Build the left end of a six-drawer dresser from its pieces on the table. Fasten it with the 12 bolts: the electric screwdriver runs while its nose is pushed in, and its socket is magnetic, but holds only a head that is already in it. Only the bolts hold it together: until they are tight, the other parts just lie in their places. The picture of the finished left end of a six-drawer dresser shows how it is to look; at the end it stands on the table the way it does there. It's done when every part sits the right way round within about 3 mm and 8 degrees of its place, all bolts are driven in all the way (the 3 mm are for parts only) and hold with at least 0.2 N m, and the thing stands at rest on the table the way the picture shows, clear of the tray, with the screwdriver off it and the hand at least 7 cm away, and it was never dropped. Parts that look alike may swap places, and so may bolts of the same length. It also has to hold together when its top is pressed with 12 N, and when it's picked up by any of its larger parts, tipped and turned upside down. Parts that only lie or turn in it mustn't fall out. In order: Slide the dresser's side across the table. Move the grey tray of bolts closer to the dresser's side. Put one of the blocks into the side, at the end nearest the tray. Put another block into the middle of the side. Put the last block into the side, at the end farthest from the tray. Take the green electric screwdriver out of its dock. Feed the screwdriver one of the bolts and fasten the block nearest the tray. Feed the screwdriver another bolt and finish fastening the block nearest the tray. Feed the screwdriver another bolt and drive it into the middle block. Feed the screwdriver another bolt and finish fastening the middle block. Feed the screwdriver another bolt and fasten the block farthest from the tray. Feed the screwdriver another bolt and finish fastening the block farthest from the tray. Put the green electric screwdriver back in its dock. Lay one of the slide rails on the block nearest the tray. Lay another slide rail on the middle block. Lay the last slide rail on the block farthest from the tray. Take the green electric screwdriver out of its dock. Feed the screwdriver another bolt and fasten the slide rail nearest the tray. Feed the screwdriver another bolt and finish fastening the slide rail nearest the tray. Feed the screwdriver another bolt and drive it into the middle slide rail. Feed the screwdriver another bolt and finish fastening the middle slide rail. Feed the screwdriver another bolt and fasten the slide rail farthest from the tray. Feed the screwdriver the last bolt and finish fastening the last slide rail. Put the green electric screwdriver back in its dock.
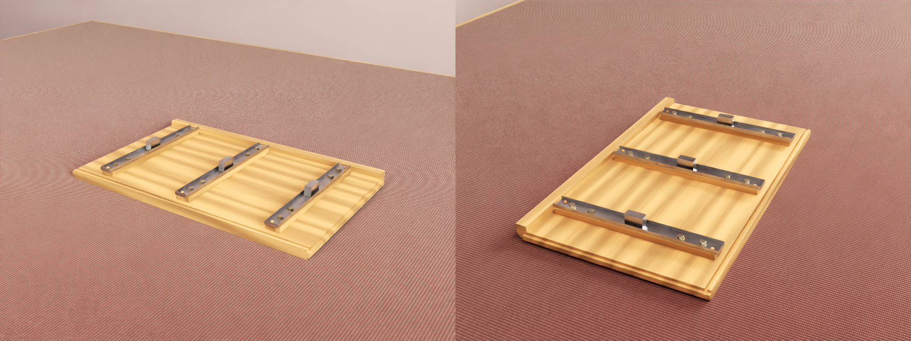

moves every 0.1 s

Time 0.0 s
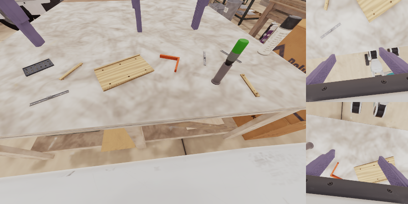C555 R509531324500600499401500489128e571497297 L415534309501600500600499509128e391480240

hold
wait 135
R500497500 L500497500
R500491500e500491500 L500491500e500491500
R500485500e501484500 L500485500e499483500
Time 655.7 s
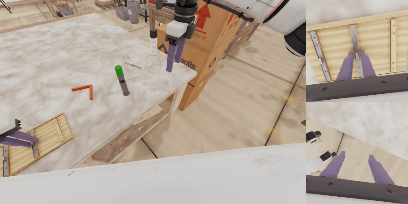C555 R524578349498600502556500583069e584524305 L351636278501600501577499564022e363535213

L500492500500500500540
L501484500500500500540
L500476500500500500540
L499470499500500500528
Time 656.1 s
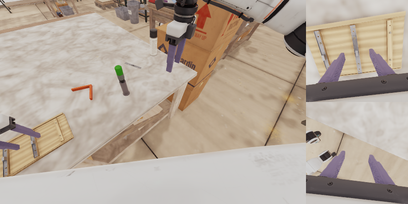C555 R524578349498600502556500583069e584524305 L351629278501600501577499564082e363532211

L499469500
L500476500
L500485500
L500493500
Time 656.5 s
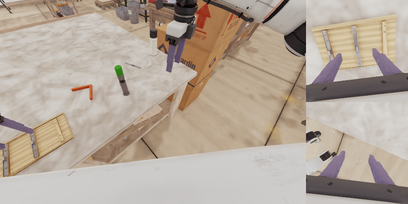C555 R524578349498600502556500583069e584524305 L351619278501600501577499564090e364529208

hold
L500500500
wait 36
L501500501
L508501504499501499500
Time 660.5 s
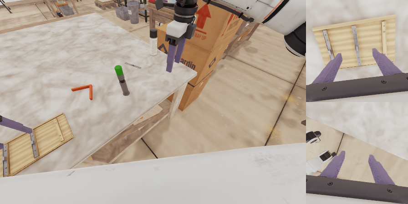C555 R524578349498600502556500583069e584524305 L351618278501600501577498564090e364529208

L522502511499504497500
L539502519499507495500
L554499527499511494500
L565494530499514494500
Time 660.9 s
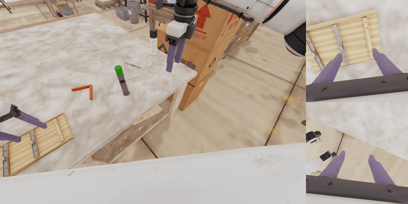C555 R524578349498600502556500583069e584524305 L367619286508600499583494555090e363536215

L570488531499516496500e500525537
L571481529500518498500
L567475525501519501500e506516545
L558474519502518503500
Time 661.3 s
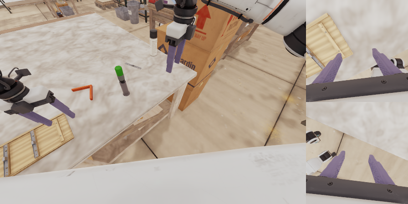C555 R524578349498600502556500583069e584524305 L398611299509599496595492530090e364546233

L547473516503516504500
L536477511503513504500
L525482507503509504500
L514490503502505502500e505496513
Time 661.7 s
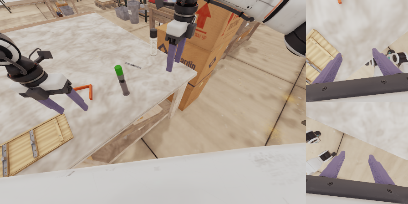C555 R524578349498600502556500583069e584524305 L414600305501600500599499511090e369548248

L505497501
hold
hold
L500500500500500500500
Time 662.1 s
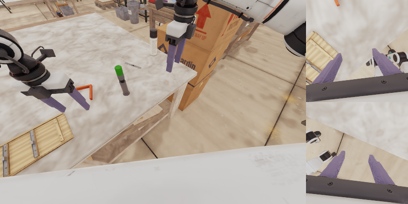C555 R524578349498600502556500583069e584524305 L416599305501600501600499509090e369547249

hold
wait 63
R501500499500501500540 L499499500
R503499498500504500540 L497496500
R506499495500509501540 L493491501501500500500
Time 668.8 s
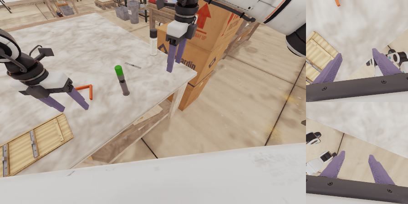C555 R525578348498600502560500580069e585524304 L415598305501600501600499509090e369547248

R510498492501516502540 L487484502502500501500
R514497488501522502540 L483478502503500501500
R517496484501527502539 L480475502504500500500
R518496482502530502500 L478473502505500500500
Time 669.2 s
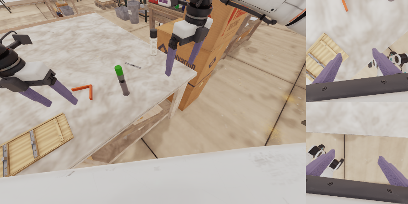C555 R531577342496600506584501554127e594524300 L407588306501600506600499509090e367543244

R519495481502532502500 L477471502505500501500
R519495481502533503500 L478471502504500501500
R518495481502532502500 L481474501503500501500
R517495482501530501500 L485479500503500501500
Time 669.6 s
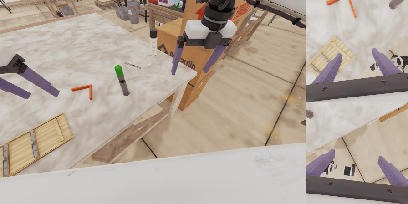C555 R539574333496599512600503507127e606524293 L398576307500599512600499509090e365540239

R514496485501526501500 L490487499
R511497488501521501500 L494492500501500500500
R508498492501514500500
R504499496500508500500
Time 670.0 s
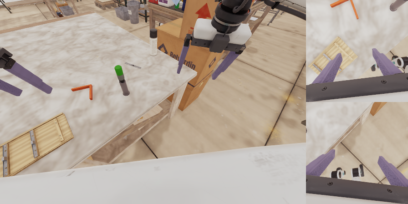C555 R543573329499599515598504479127e611523289 L395573306500599514600499509090e365539238

hold
R501500500
hold
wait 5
L500500501 B501500497
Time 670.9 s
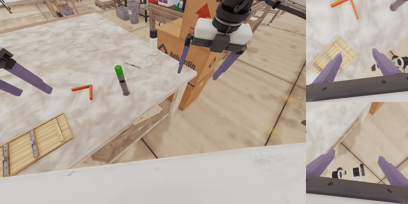C555 R543573328499599514597504478127e611523289 L395573306500599514600499509090e365539238

R503500498500501500500 L503500503500501500500 B505500489
R509500497500502500500 L508500508500502500500 B509500479
R515501496500503500500e511498489 L512500514500503500500 B514500469
R517501494500504500500 L513500515500504500500 B518499460
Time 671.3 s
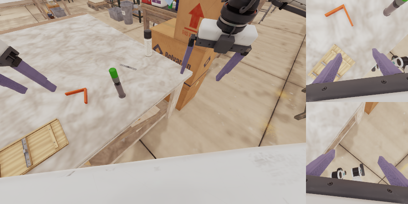C555 R547573327500599515597504475127e614523286 L398573310500599514600499506090e366539243

R516500494500504500500 L513500514500504501500 B521499452
R514500494500504500500 L513500514500504501500 B524499444
R513500494500504500500 L513500512500504500500 B527498438
R512500494499503500500 L511500511500503500500 B530498433
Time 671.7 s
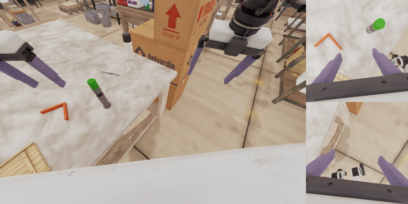C555 R554573324501599515595504469127e619524281 L404573316501599514600499499090e369540251

R511501495499503500500 L510500510500503500500 B531498428
R508501496 L508500508 B532498424
R506500496500502500500 L506500505501502500500 B533498423
R505500497 L504500504 B534498423
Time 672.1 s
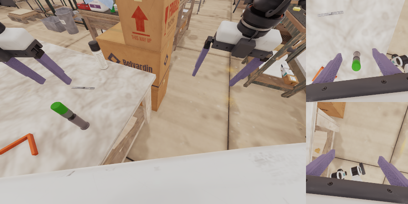C555 R557573322501599515594504465127e621525278 L408573319501599514600499496090e371540255

L502500502 B534497423
R501500500 B533497425
R500500501 L500499499 B531498428
R497500501500499500500 L497499496500499500500 B529498433
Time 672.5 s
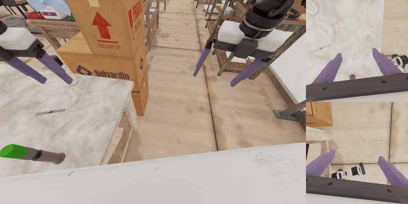C555 R558573322501599515594504465127e621525278 L408573320501599514600499495090e371540255

R493500502500498500500 L494500494500498500500 B526498438
R492500504500498500500 L492500493500498500500 B524499445
R490499505500498500500 L491500491501498500500 B521500453
R488499505500497500500 L489500489501497500500 B517500461
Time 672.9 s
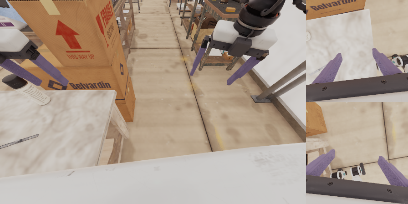C555 R554573324500599514595504468127e619524281 L405573316501599514600499498090e369540251

R487500506500496500500 L488500488500496500500 B513499470
R487500506500496500500 L488499486500496500500 B509499479
R485500506500496500500 L487500486500496500500 B504500489
R482499506501496500500 L486500485500496500500 B501500498
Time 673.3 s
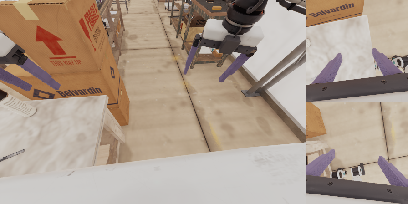C555 R548573326499599514596504474127e614523285 L399573311500599514600500504090e366539244

R483499505501496500500 L486500484500496500500 B500500505
R486500505500496500500 L488500487500496500500 B500500510
R489500505500497500500 L491500490 B500500514
R490500504500498500500 L492500491500498500500 B500500519
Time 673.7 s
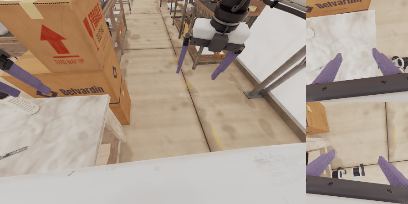C555 R542573329499599514598504479127e610523290 L394573305499599514600500510090e364539236

R491500503500498500500 L493500492500498500500 B500500524
R491500503501498500500 L493500492500498500500 B500500529
R492500503501498500500 L493500492500498500500 B500500533
R492500502500498500500 L494500492499498500500 B500500537
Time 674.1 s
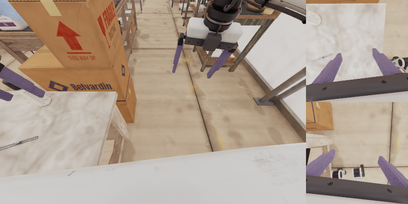C555 R538573330498599515598504482127e607522292 L391573301499599515599500513090e364538231

R492500502500498500500 L494500493499498500500 B500500541
R492500502500498500500 L494500493500498500500 B500500546
R492500502500498500500 L495500492500498500500 B500500550
R492500502500498500500 L495500492500498500500 B500500554
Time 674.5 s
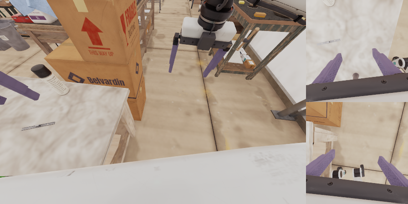C555 R534573331498599514599504485127e604522294 L388573298498599514599500516090e363537227

R492500502 L495500493500498500500 B500500557
R493500502500499500500 L494500493500498500500 B500500561
R494499502500498500500 L495500494 B499500564
R493500501 L496500494500499500500 B499500567
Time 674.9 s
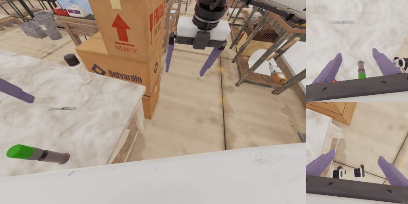C555 R531573332498599514599504488127e601522296 L386573295498599514598500519090e363536223

R494500500501498500500 L496500494500498500500 B500500570
R495500501 L496500495 B500500572
R495500502500499500500 L497500495500499500500 B500500575
R495499501500499500500e497496501 L497500495500499500500 B500500577
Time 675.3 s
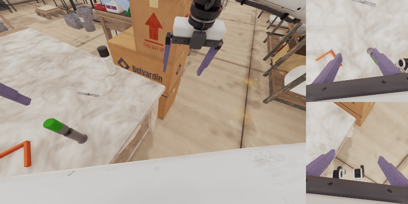C555 R529573333498599514599504490127e599521297 L385573293497599514598500521090e363536219

R495500500 L497500495 B500500579
R497500501500499500500 L498500496499499500500 B500500580
R497500501 L498500497 B499500581
R497500500 L498500498500499500500 B499500583
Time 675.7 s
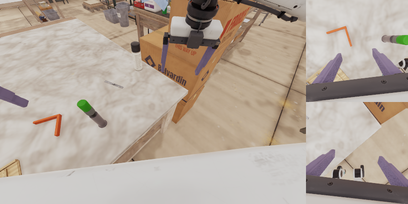C555 R527573333497599514600504491127e598520298 L383573291497599514598500522090e363535217

R497500500 L498500497 B500500584
R498500500501499500500 B500500584
L500500499 B500500584
B500500584
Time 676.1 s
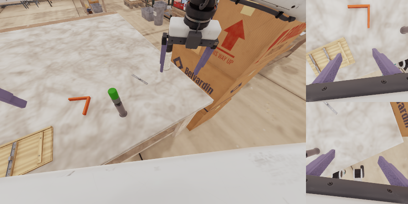C555 R526573333497599514600504492127e597520298 L383573290497599514597499523090e363535216

B500500583
L500500501 B499500582
R501500500 B499500582
L501500501 B500500581
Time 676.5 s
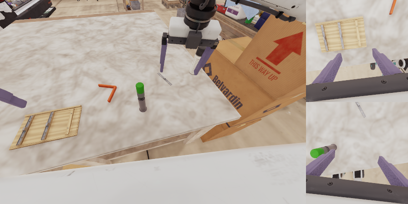C555 R526573333497599514600504492127e597520298 L383573290497599514597499523090e363535216

R502500500 L501500502 B500500579
R503500500500501501500 L502500503 B500500577
R503500499 L502499502500501500500 B500500575
R503500499500501500500 L502499503 B500500573
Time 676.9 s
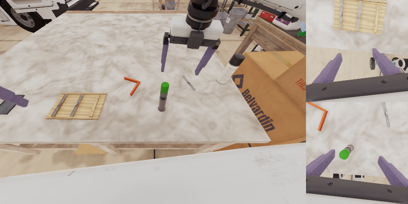C555 R527573333497599514600505491127e598521297 L384573291498599514598499522090e363535218

R504500499 L502500504500501500500 B500500571
R505500499500501500500 L503500504 B500500568
R505500499 L503500504500501500500 B499500565
R506500499500502500500 L504500505500501500500 B499500562
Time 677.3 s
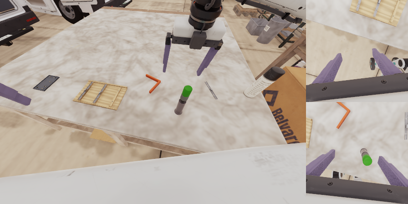C555 R529573332497599514599504490127e600521297 L385573293498599514598499521090e363536220

R506499498 L504500505500502500500 B500500558
R506500499500501500500 L504500506 B500500554
R507500499500502500500 L505500507500501500500 B500500551
R507500498 L505500507500502500500 B500500547
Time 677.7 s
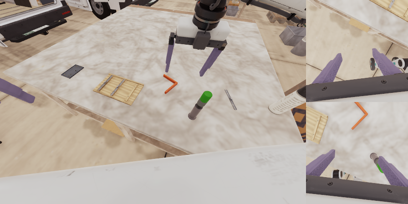C555 R532573332498599514599504487127e602521295 L387573296498599514598499519090e363537223

R507500498500501500500 L505500507 B500500542
R508500498500502500500 L505500507500502500500 B500500538
R508500498500502500500 L506500507 B500500534
R508500498500502500500 L506500507500502500500 B500500530
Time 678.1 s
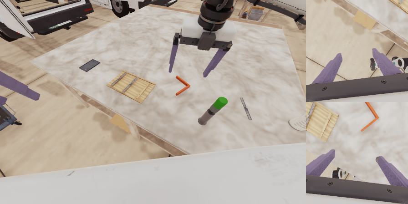C555 R535573331498599514599504485127e605522294 L389573299499599514599499516090e363538228

R508500498500502500500 L506500507 B500500525
R508500498500502500500 L506500508500502500500 B500500520
R509500497500502500500 L506500508500502500500e502499511 B500500515
R509500497500502500500 L507500508500502501500 B500500510
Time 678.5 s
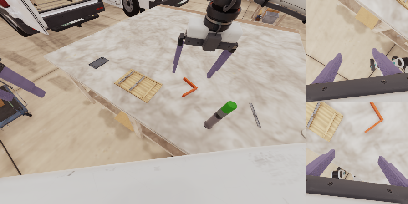C555 R539573330499599514598504481127e608522292 L392573302499599514599499513090e364538232

R509501497500502500500 L507500508500502500500 B500500506
R509501498500502500500 L506500508500502500500
R507500498500502500500 L506500507500502500500
R505500498 L505500505
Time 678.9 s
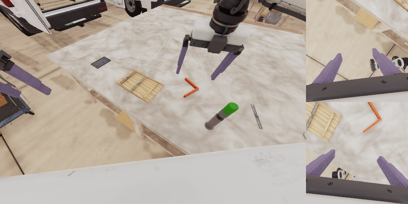C555 R543574329499599515598504478127e610523289 L395573306499599514600499510090e365539237

R503500499500501500500 L503500503500501500500
hold
hold
hold
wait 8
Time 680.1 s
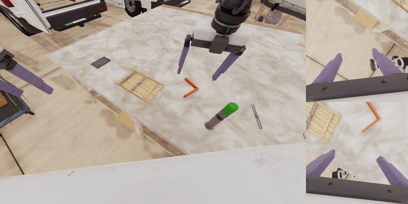C555 R543574328499599515597504478127e611523289 L395573307500599514600499509090e365539238

hold
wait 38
R504501501
R509503504
R518508507499500500500
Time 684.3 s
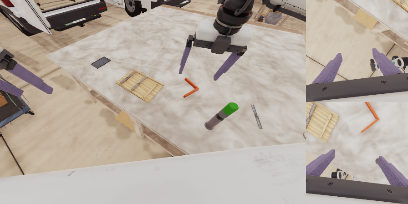C555 R546575330499599514597504478127e612524288 L395573307500599514600499509090e365540238

R526513511
R535517514499500500500
R542520515498500500500
R546521514498501500500
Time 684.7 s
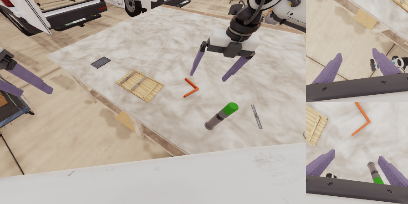C555 R563583336499599511597504477127e619529282 L395573307500599514600499509090e365539238

R547522511499501499500
R548521508499500499500
R548519507498500499500
R548518504
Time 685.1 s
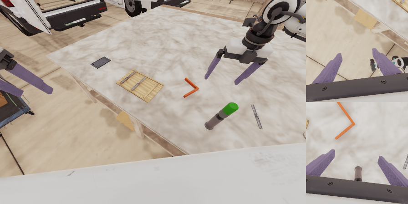C555 R584592339499600509597503477127e626533273 L395573306500599514600499509090e365540238

R548518501499501500500
R548518499499501500500
R547519497499500499500
R546519495499500499500
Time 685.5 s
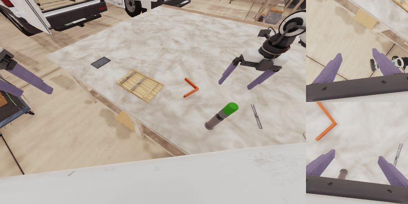C555 R606601338500600507597502477127e631536265 L395573306500599514600499509090e365539238

R545518494498500499500
R546518491
R546517488499501500500
R547516485499501500500
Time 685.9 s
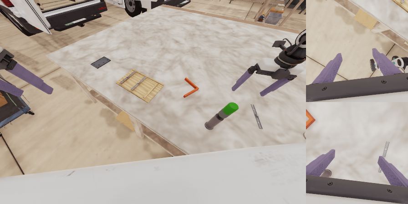C555 R626608334499600504597502476127e633538258 L395573307500599514600499509090e365539238

R547516484499500499500
R546516482499500499500
R546516481499501499500
R542514482499501499500
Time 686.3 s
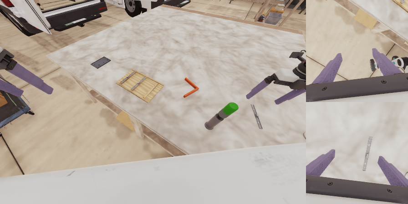C555 R647616325500600502597500475127e635539252 L395573307500599514600499509090e365539238

R535511484499500500500
R525508488499500500500
R516505492499500499500
R508503495
